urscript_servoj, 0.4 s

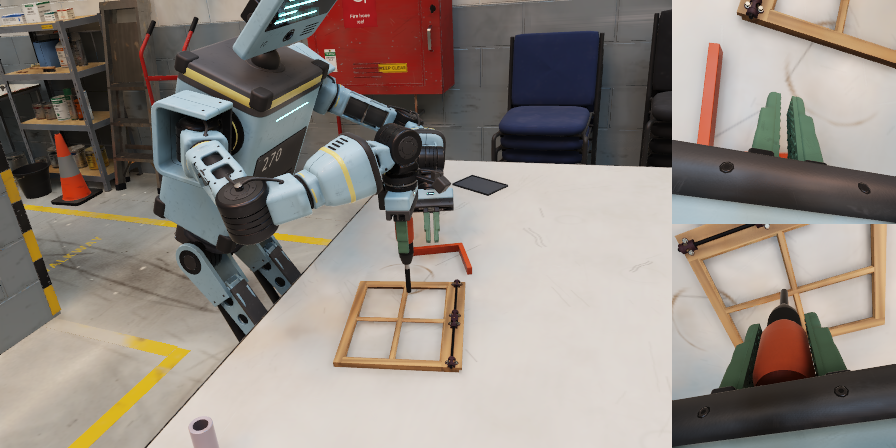R joints 101 45 -70 99 -99 101 42, 525 -250 190, 1 0 -100, 16 -99 0, 38. L joints 79 32 -72 102 -112 52 -12, 500 9 69, 19 -64 -75, -96 -28 0, 8. Torso joints 419. Base. Camera 908 -1286 755, -42 81 -42, 91 41 -11
servoj([1.7705, 0.7835, -1.2192, 1.7229, -1.7227, 1.7713, 0.7363]) # right
rq_move(167) # right
servoj([1.3713, 0.5662, -1.2542, 1.7845, -1.9619, 0.9031, -0.2164]) # left
rq_move(236) # left
set_torso([0.419])
set_base([0.000, 0.000, 0.0000])

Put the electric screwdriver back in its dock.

servoj([1.7338, 1.0522, -1.1773, 1.8253, -1.6677, 1.7533, 0.3487]) # right
rq_move(255) # right
servoj([1.4359, 0.7773, -1.2805, 1.9668, -1.8958, 1.1006, -0.1878]) # left
rq_move(234) # left
